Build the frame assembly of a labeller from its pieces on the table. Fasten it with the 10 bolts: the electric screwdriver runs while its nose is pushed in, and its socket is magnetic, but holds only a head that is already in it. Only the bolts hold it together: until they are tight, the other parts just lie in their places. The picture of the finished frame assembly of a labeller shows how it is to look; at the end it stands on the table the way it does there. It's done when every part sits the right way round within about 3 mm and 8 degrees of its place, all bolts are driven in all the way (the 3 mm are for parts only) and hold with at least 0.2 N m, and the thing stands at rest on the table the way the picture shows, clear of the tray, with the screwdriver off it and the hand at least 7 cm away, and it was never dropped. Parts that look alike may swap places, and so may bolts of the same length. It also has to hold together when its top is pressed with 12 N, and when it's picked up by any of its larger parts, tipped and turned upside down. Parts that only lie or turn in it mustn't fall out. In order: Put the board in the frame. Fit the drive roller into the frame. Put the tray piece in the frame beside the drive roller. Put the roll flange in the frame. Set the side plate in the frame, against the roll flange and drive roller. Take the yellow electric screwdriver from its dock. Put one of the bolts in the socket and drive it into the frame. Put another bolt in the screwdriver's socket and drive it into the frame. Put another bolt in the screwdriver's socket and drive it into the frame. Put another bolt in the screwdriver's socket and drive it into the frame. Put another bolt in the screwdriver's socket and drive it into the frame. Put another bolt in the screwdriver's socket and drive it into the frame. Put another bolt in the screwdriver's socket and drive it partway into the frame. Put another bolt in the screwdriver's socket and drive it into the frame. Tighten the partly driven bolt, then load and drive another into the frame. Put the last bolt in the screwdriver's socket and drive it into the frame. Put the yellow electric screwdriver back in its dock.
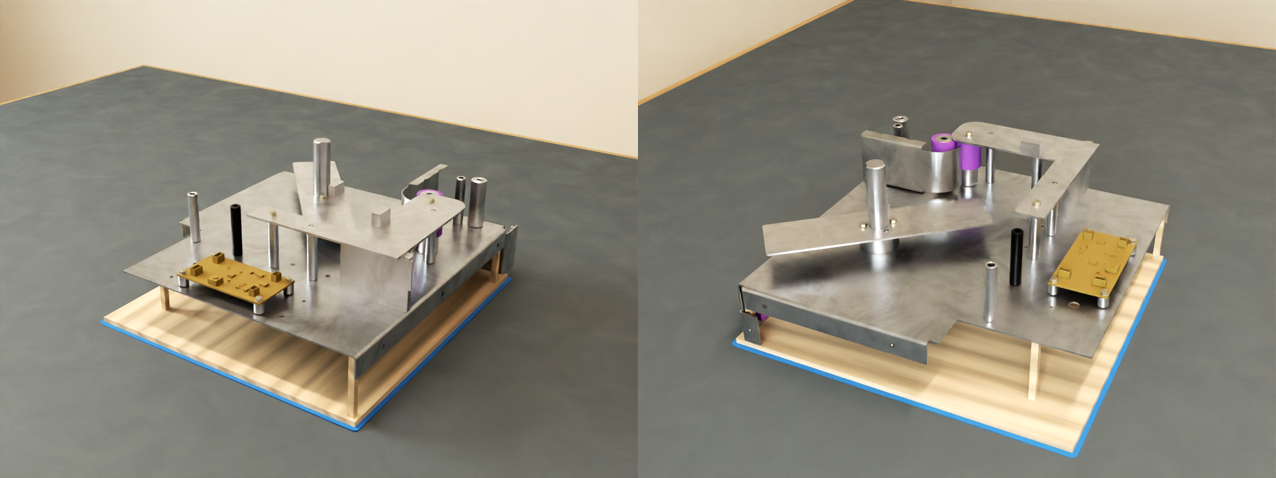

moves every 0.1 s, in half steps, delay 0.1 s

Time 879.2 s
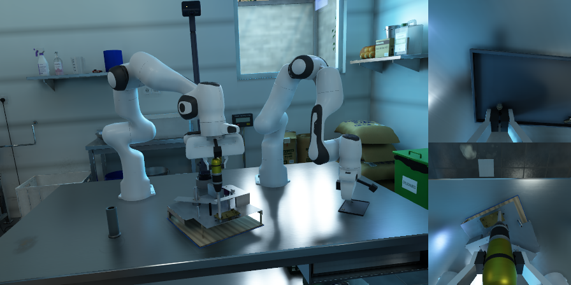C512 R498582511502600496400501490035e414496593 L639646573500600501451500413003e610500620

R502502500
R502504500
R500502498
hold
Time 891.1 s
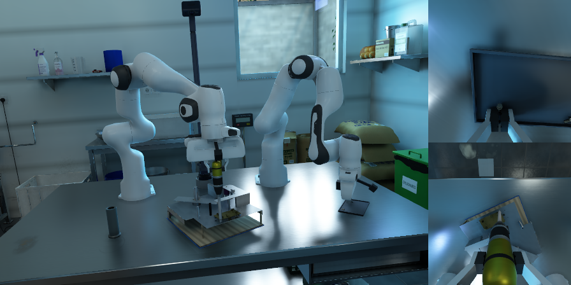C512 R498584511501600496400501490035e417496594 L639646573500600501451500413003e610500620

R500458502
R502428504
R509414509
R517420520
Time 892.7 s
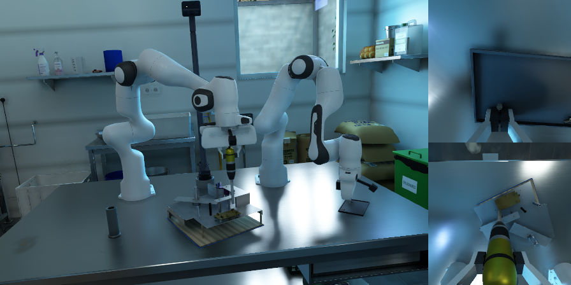C512 R511578531502600495400501490035e418493602 L639646573500600501451500413003e610500620

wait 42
R500500500
hold
R500504500
R500506498
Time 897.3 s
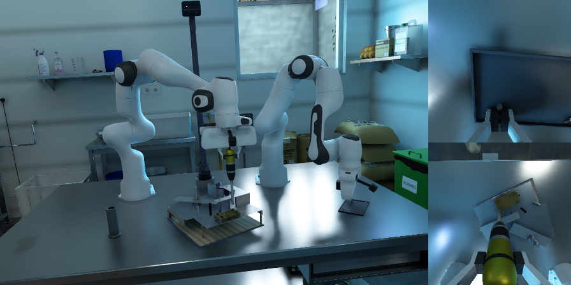C512 R511579531501600495400501490035e418493602 L639646573500600501451500413003e610500620

R500506498
R500504500
R502504500
R502504500
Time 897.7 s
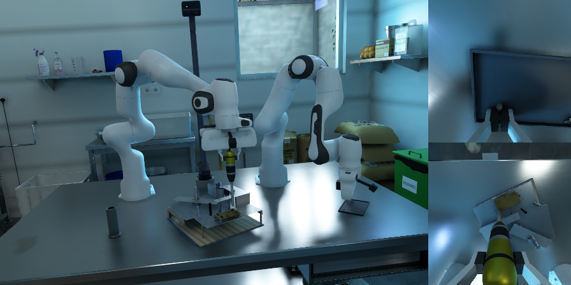C512 R511580530501600495400501491035e419493601 L639646573500600501451500413003e610500620

R500504500
R500504502
R500504502
R500504502
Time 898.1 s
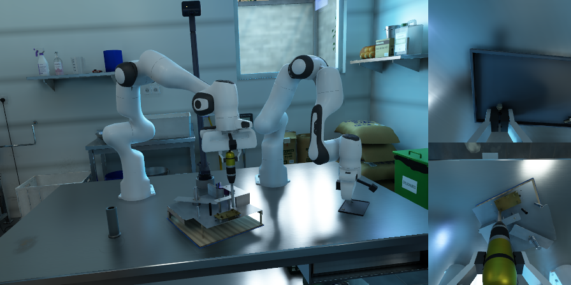C512 R511582531501600495400501490035e419494601 L639646573500600501451500413003e610500620

hold
R500502500
hold
hold
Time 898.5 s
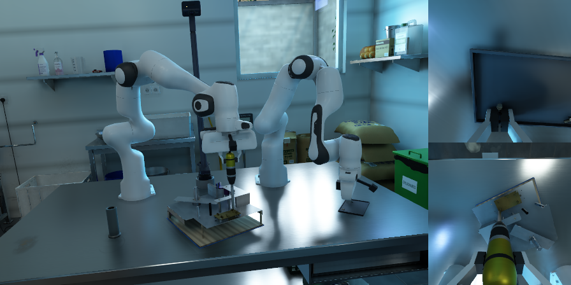C512 R511582531501600495400501490035e419494601 L639646573500600501451500413003e610500620

hold
hold
hold
hold
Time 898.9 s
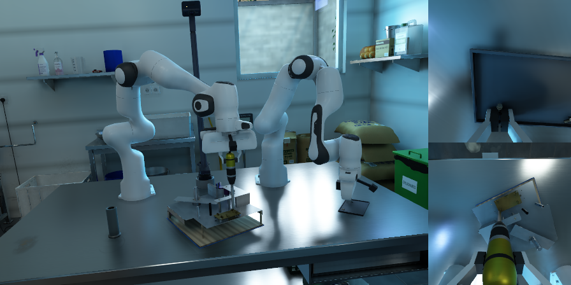C512 R511582531501600495400501490035e419494601 L639646573500600501451500413003e610500620

hold
hold
hold
hold
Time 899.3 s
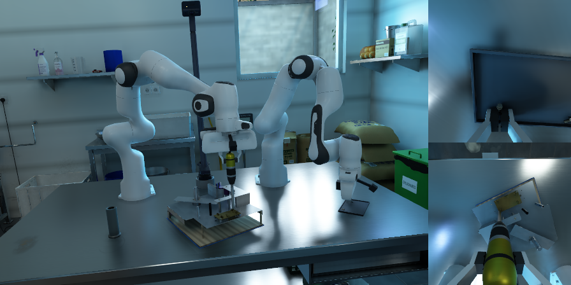C512 R511582531501600495400501490035e419494601 L639646573500600501451500413003e610500620

hold
hold
hold
hold
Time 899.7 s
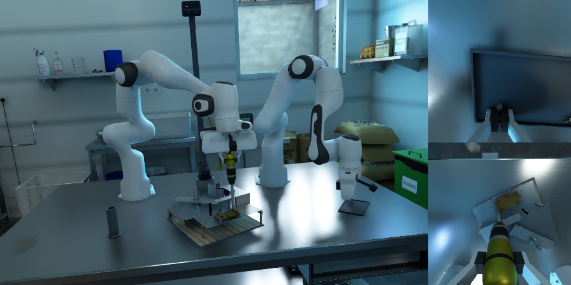C512 R511582531501600495400501490035e419494601 L639646573500600501451500413003e610500620

hold
hold
hold
R500504500
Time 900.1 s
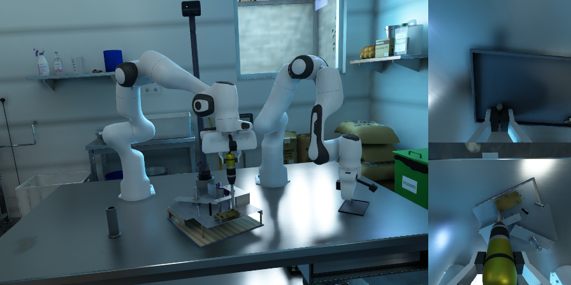C512 R511582531501600495400501490035e419494601 L639646573500600501451500413003e610500620

R500508500
R500510500
R500510500
R500512500
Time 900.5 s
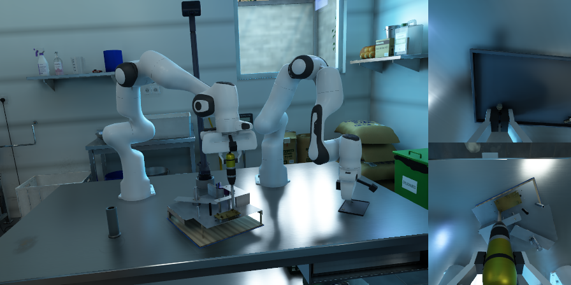C512 R511583531501600495400501490035e419494601 L639646573500600501451500413003e610500620

hold
hold
R500512502
hold
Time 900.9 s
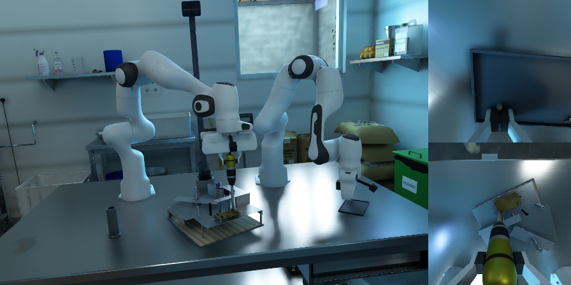C512 R511583530501600494400500491035e419494601 L639646573500600501451500413003e610500620

hold
R500514504
hold
hold
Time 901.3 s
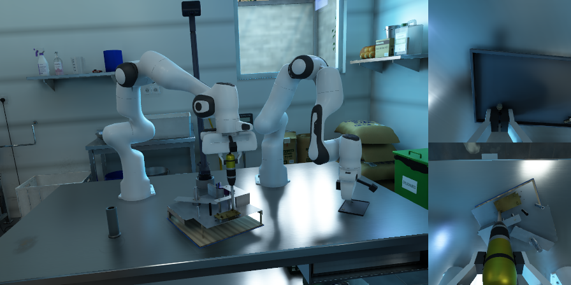C512 R511583530501600494400500491035e420494601 L639646573500600501451500413003e610500620

hold
hold
R500516502
R500514502
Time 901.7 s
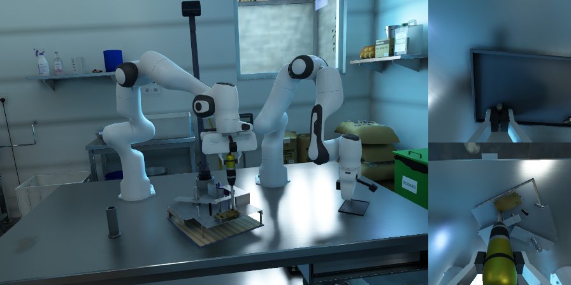C512 R511583530501600495400500491035e420494601 L639646573500600501451500413003e610500620

hold
hold
hold
hold
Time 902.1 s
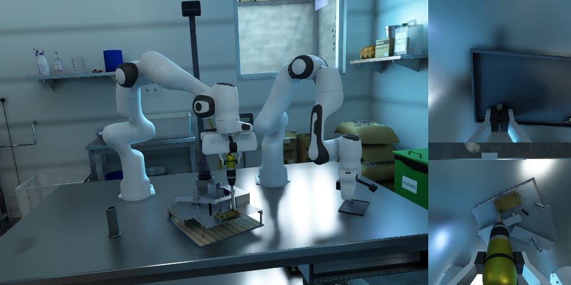C512 R511584530501600495400500491035e420494600 L639646573500600501451500413003e610500620

hold
R500510502
R500512502
hold
